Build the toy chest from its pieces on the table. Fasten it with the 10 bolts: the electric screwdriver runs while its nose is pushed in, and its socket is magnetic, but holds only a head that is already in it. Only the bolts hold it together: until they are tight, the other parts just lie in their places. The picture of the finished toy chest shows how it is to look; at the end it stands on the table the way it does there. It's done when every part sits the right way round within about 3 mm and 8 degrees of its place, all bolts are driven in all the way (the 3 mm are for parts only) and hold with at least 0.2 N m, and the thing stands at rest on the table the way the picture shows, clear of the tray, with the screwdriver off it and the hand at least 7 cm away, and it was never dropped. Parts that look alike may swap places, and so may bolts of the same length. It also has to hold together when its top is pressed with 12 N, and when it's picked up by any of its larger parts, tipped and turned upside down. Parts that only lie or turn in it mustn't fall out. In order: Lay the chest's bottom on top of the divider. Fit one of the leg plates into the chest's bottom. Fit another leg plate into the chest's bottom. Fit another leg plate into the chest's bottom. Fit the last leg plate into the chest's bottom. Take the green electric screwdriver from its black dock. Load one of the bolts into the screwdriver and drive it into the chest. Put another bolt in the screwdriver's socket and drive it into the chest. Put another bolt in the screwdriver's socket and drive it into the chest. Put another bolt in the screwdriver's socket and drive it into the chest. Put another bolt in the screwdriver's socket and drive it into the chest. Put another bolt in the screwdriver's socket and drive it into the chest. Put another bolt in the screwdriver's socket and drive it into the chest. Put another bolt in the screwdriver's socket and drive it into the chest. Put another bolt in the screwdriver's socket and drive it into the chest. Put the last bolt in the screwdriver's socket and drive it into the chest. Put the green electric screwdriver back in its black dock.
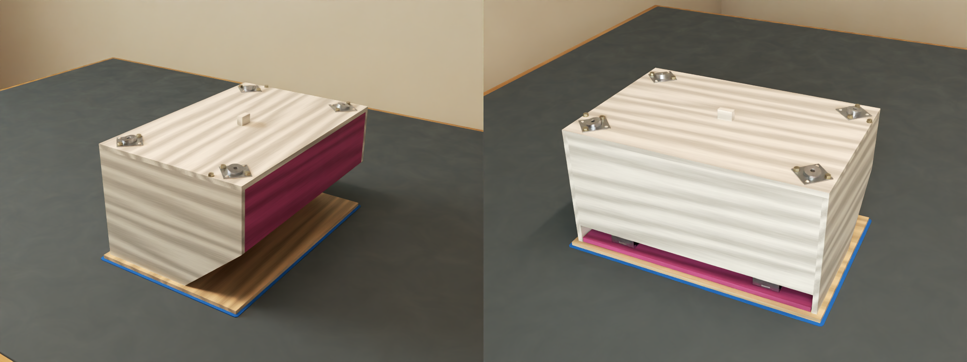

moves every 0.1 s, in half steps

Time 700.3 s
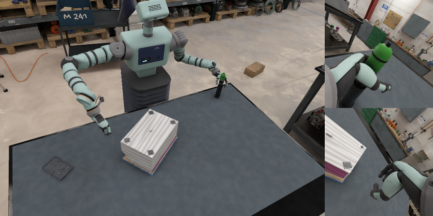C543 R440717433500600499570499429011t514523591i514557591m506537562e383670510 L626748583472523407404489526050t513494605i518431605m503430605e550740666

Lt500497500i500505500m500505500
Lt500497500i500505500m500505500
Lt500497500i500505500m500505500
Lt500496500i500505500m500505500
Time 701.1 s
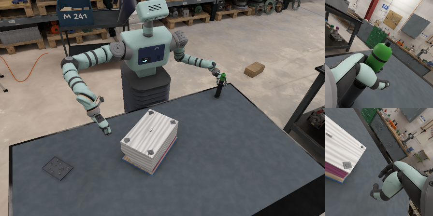C543 R440717433500600499570499429011t514523591i514557591m506537562e383670510 L626748583472523407404489526030t513486605i518444605m504442605e550740666

Lt500494500i500505500m500505500
Lt500494500i500505500m500505500
Lt500494500i500505500m500505500
Lt500494500i500505500m500505500
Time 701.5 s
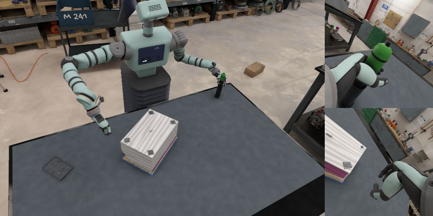C543 R440717433500600499570499429011t514523591i514557591m506537562e383670510 L626748583472523407404489526017t513479605i518449605m504448605e550740666

Lt500494500i500505500m500505500
Lt500494500i500506500m500505500
Lt500499500i500501500m500505500
Lm500505500
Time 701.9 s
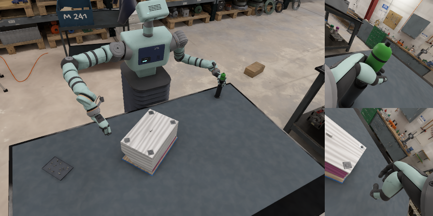C543 R440717433500600499570500429011t514523591i514557591m506537562e383670510 L626748583472523407404489526007t513474605i518453606m504454605e550740666

Lt501490497i499508497m500502499
Lt502479492i499515494m500504497
Lt503471487i499520491m500506495
Lt502478490
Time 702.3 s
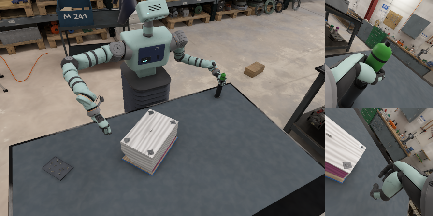C543 R440717433500600499570499429011t514523591i514557591m506537562e383670510 L626748583472523407404489526000t513464602i518458604m503459603e550740666

Lt503483492i498517491
L500498504t503485493
L500496504
L500492502m501503499
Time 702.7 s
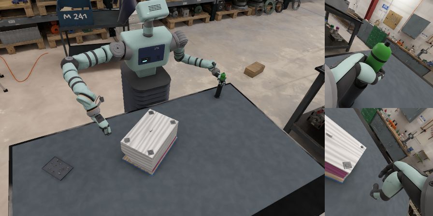C543 R440717433500600499570500429011t514523591i514557591m506537562e383670510 L626748583472523407404489526000t512463601i518458604m503460602e550740666

L500488502
L500478504
L500464504502500500500
L498450502
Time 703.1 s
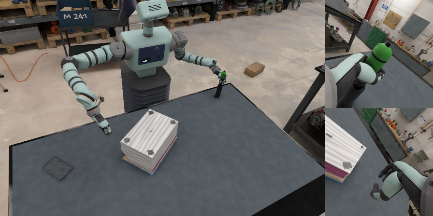C543 R440717433500600499570500429011t514523591i514557591m506537562e383670510 L626743583472523407404489526000t512463601i518458604m504460603e552738668

L498438502
L500428502e523474524
L502420502i498517491
L502416500
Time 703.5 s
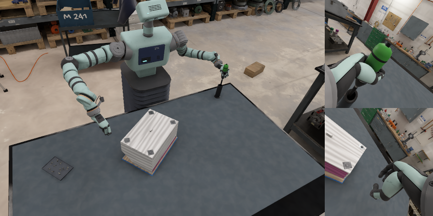C543 R440717433500600499570500429011t514523591i514557591m506537562e383670510 L626727583472523407404489526000t512463601i518458604m504460603e557731674

L500412500
L500410502t504485493
L500410504
L498418502e530460515
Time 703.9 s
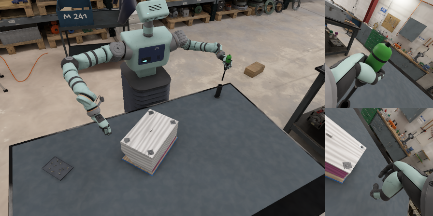C543 R440717433500600499570499429011t514523591i514557591m506537562e383670510 L626708583472523407404489526000t512463601i517458604m504460603e565720680

L496428502i499518490m500504498
L496446502
L496466500
L498480502
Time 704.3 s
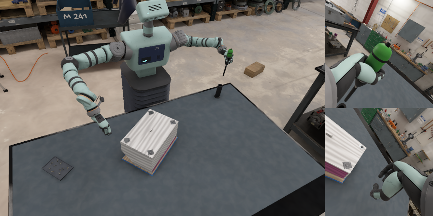C543 R440717433500600499570500429011t514523591i514557591m506537562e383670510 L626699583472523407404489526000t512463601i517458604m504461603e569714682

Li499518490
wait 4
Li499519490
hold
hold
hold
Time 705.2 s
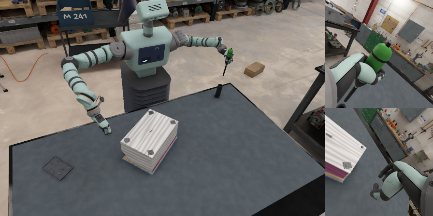C543 R440717433500600499570500429011t514523591i514557591m506537562e383670510 L626698583472523407404489526000t512464602i517459604m504461602e569713682

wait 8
Lt503485494
hold
hold
Lt504484493
hold
hold
hold
Li499519489
hold
hold
hold
hold
hold
hold
L498496500
L492494494500504500500
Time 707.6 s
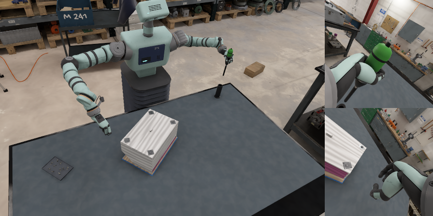C543 R440717433500600499570500429011t514523591i514557591m506537562e383670510 L626698582472523407404489527000t512464602i517459604m504461602e570713682

L484492482500512500500
L475492471502518500500
L467492457502524500500
L457492445500532500500
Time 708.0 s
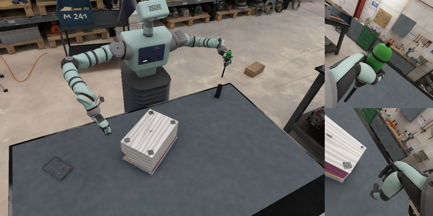C543 R440717433500600499570500429011t514523591i514557591m506537562e383670510 L619697574457523413410489541000t512464602i517459604m504461602e575712680

L449494435498538500500
L442494429500542500500
L442492425500542500500e567504443
L442492423500542500500
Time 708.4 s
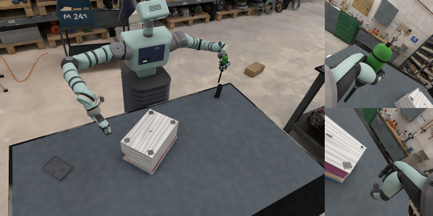C543 R440717433500600499570500429011t514523591i514557591m506537562e383670510 L607697560435522427424489564000t512464602i517459604m504461602e588713670

L442490423500542500500
L442488427500540500500
L447488437500536500500t504484494
L457488449500530500500
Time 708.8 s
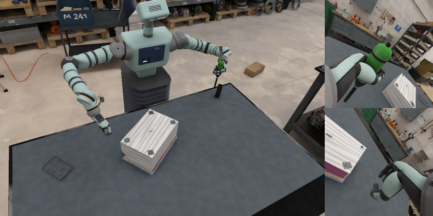C543 R440717433500600499570500429011t514523591i514557591m506537562e383670510 L593695543415521452449489585000t512464602i517459604m504461602e601711654

L469490463500522498500
L477492476500514498500t504484493
L486494488500508500500
hold
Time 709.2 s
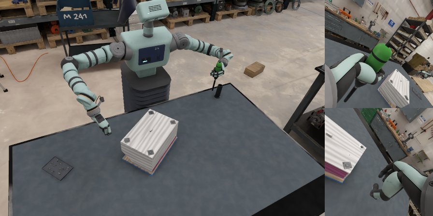C543 R440717433500600499570500429011t514523591i514557591m506537562e383670511 L589695538410521461458489590000t512464602i517459604m504461602e606710646

hold
hold
Li498519489
hold
L498496502500500498500 B500499500
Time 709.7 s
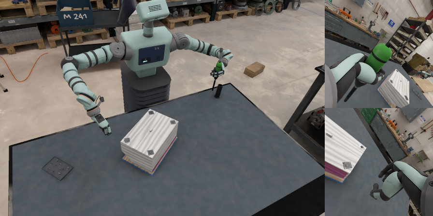C543 R440717433500600499570500429011t514523591i514557591m506537562e383670511 L589695538410521461458489590000t512464602i518459604m504461602e606710646

B500494500
L498496502 B500485500
B499475500
L488492496500500498500 B499466500
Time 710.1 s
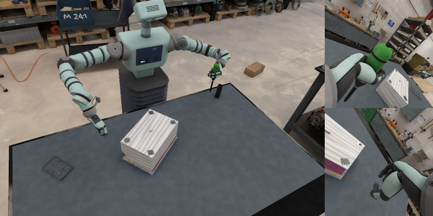C543 R434717430500600499570500429011t514523591i514557591m506537562e377670508 L582695535410521461458489590000t512464602i518460604m504461602e600710643

B499458500
B499451500
B498445500
L498496502 B498440500
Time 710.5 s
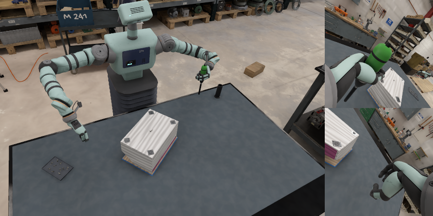C543 R412717421500600499570500429011t514523591i514557591m506537562e358670500 L561695526410521461458489590000t512464602i518460604m504461602e581711635

B499436500
B499434499
Lt505485494 B498432499
B498432500
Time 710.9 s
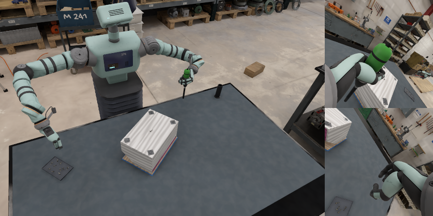C543 R385717409500600499570500428011t514523591i514557591m506537562e331670488 L533695514410521461458489590000t512464602i518459604m504461602e554711623

B498434500
B498438500
B499442500
B499447500
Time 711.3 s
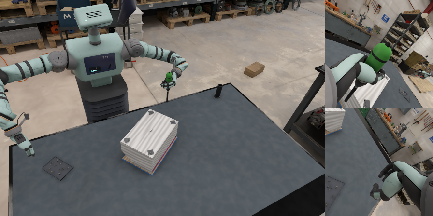C543 R362718400500600499570499429011t514523591i514557591m506537562e306670477 L511694504410521461458489590000t512464602i518460604m504461602e529711612

B499453500
B499461500
B499470500
B499479500
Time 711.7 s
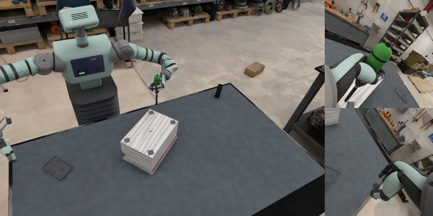C543 R344718392500600500570499428011t514523591i514557591m506537562e289670470 L493694496410522461458489590000t512464602i518460604m504461602e513711605

B500489500
hold
Li498520488
hold
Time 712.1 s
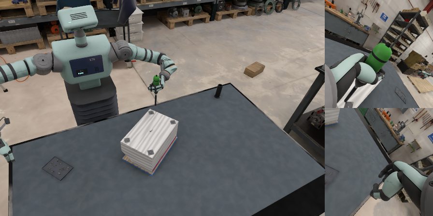C543 R344717392500600499570500429011t514523591i514557591m506537562e287670469 L493695496410521461458489590000t512464602i518460604m504461602e510711604

hold
Lt505484493
hold
hold
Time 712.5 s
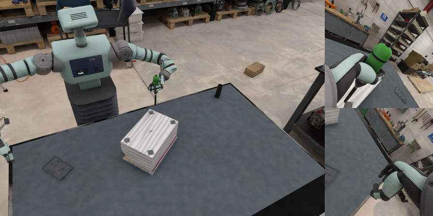C543 R344717391500600499570499428011t514523591i514557591m506537562e287670469 L492695496410521461458489590000t512464602i517459604m504461602e510711604

hold
hold
hold
hold
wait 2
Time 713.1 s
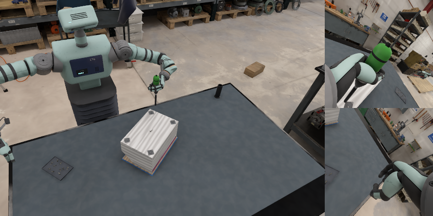C543 R344717392500600499570500429011t514523591i514557591m506537562e287670469 L493695496410521461458489590000t512464602i517459604m504461602e510711604

hold
hold
hold
hold
hold
hold
hold
hold
hold
hold
hold
hold
hold
hold
hold
hold
hold
hold
hold
hold
hold
hold
hold
Lt505485494
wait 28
Re500524498
Re500546496 Le500500498
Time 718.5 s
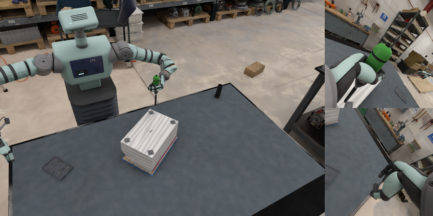C543 R344718392500600499570500429011t514523591i514557591m506537562e287672469 L493695496410521461458489590000t512465602i517459604m504461602e511711604

Re502556496
R496494502e504554496
Re510566494
Re516572492
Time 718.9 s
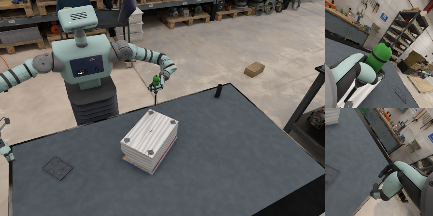C543 R344717392500600499570499429011t514523591i514557591m506537562e287685468 L492694496410521461458489590000t512465602i517460604m504461602e510711604

Re524570491
Re532576489
Re540572489
Re546566489
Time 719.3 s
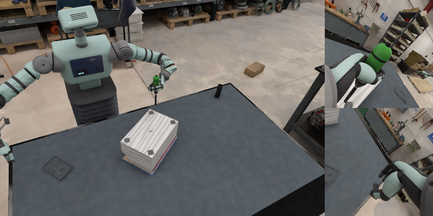C543 R344717392501600499570499428011t514523591i514557591m506537562e293701467 L493695496410521461458489590000t512465602i517460604m504461602e510711604

hold
R500496502e514512496
hold
hold
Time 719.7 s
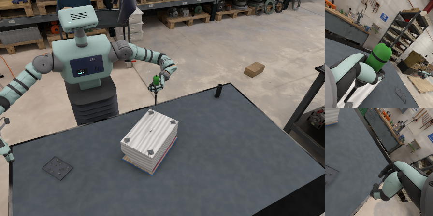C543 R344717392500600499570499428011t514523591i514557591m506537562e297706466 L493695496410521461458489590000t512465602i517460604m504461602e510711604

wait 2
Ri500499500
R500502506500502500500
R500508510500506498500t500501500
R500522518502514496500i500499500
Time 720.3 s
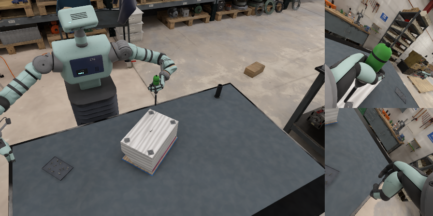C543 R344719392500600499568499427011t514523591i514556591m506537562e296707467 L493695496410521461458489590000t512465602i517460604m504461602e510711604

R503536528504522496500t500504499i500497499m500500499
R505550540504530494500t501507497i501493497m500500497
R507562548506538492500t501512495i502490495
R507572556506544490500m500500497e483554552
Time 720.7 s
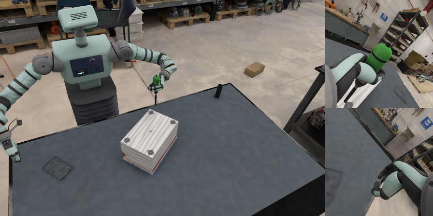C543 R345730400505600502550499413001t515529588i515550589m506537560e291714475 L493695496410521461458489590000t512465602i517460604m504461602e510711604

R507576560504546490500t501511495i501491496m500500497
R507578558504544490500t501505499i501496500
R507580554504540490500t501505499i501495500m500500497
R505584546502536492500t500503500i500497501e515562560
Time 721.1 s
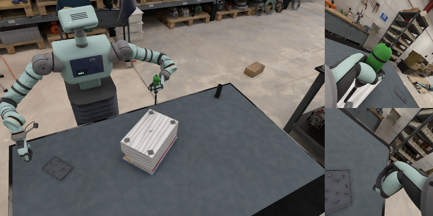C543 R347745411513599501522499402000t515536587i516545587m506537557e289727489 L493695496410521461458489590000t512465602i517460604m504461602e510711604

R505588540502530492500t499494503i499504504m499500505
R505588534502524494500t499494503
R503586530500518496500m500500505
R503576526500514498500
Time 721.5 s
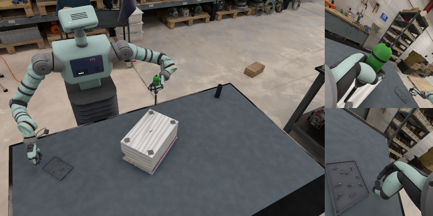C543 R348768420519598499499499400000t515531590i516549591m505536561e294738501 L493695496410521461458489590000t512465602i517460604m504461602e510711604

R502562522500512498500m500500501
R500544516500508498500
R500528508498504498500
R500514504
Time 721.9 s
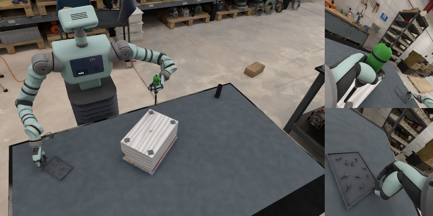C543 R349778423520598497492499400001t514529591i516549592m505536562e297743507 L493695496410521461458489590000t512465602i517460604m504461602e510711604

R498504504500502500500
R498498502
hold
hold
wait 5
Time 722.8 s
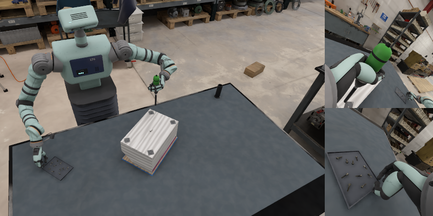C543 R349779423520598497492499400001t514529591i516549592m505536562e298743508 L493695496410521461458489590000t512465602i517460604m504461602e510711604

hold
hold
Lt504485494
hold
hold
hold
hold
hold
hold
hold
hold
hold
Lt505485494
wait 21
Li498521487
hold
hold
hold
hold
hold
hold
hold
hold
hold
hold
hold
R502500500i499501500
R506502496
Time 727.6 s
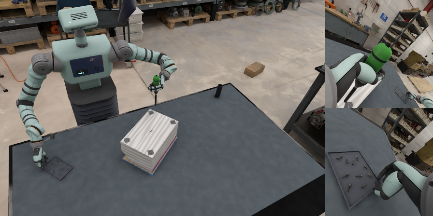C543 R350780423520598497492499400001t514529591i515549592m505536562e298743508 L493695496410521461458489590000t512465602i518460603m504461602e510711604

R514504490500498500500t500498500i499502500
R524508485500496500500
R526512483t500498500i500502500
R520514488500498500500
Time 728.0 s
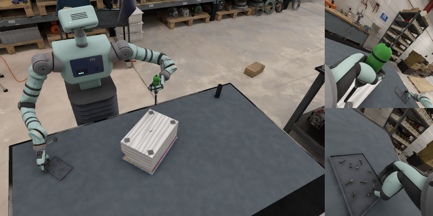C543 R355782419520598498494499400003t514528591i515551592m505536562e302744504 L493695496410521461458489590000t512465602i518460603m504461602e510711604

R512510494
R504508498
R498506502500496498500
R498502504500490498500
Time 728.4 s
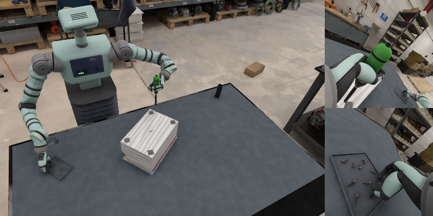C543 R356785419520598499496499400004t514528591i515552592m505536562e303745503 L493695496410521461458489590000t512465602i518460603m504461602e510711604

R498498504498482500500
R496496506500470500500
R496496508500462500500
R494498508500458500500
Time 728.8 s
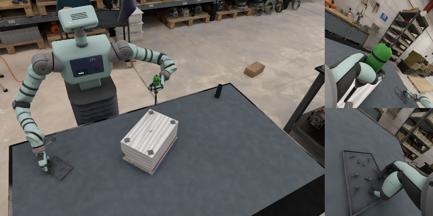C543 R356784420520598502516499401004t514527591i515552592m505536562e297740501 L493695496410521461458489590000t512465602i518460603m504461602e510711604

R492498508500458498500
R494496508500458498500
R494496506500458500500
R494496506502456500500
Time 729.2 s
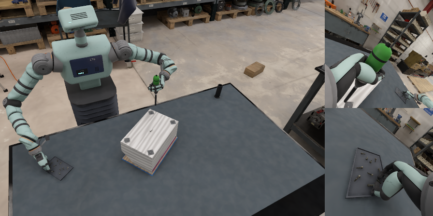C543 R355785422518598508546499411004t514527591i515552592m505536562e290731495 L493695496410521461458489590000t512465602i518460603m504461602e510711604

R494498506502456500500 Lt506485494
R494496506500458498500
R494496506500462498500
R496496504500468500500
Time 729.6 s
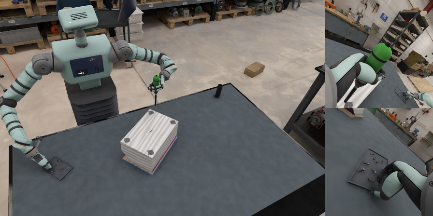C543 R354785423514598514574499432004t514527591i515552592m505536562e288725489 L493695496410521461458489590000t513465602i518460603m504461602e510711604

R498494504502478500500
R498490502502490500500
R494484500i500499500
R488474496
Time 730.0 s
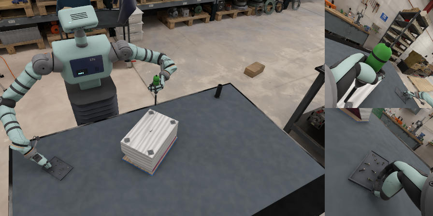C543 R353782423513598516578500438004t514527591i515552592m505536562e288724487 L493695496410521461458489590000t513465602i518460603m504461602e510711604

R482474490t500502499i500499499
R478484488t501505498i501496498m500500499
R480492490t501508497i501494497m500500497
Rt501510496i501492496
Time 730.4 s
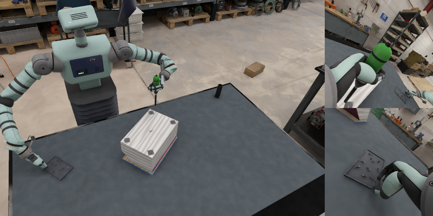C543 R349780421513598516578500438000t515533589i516547590m505536560e286721487 L493695496410521461458489590000t513465602i518460603m504461602e510711604

R496496500t501507497m500500497
Rt499495503i499503503m500500502
Rt499494503m500500502
Ri499504503
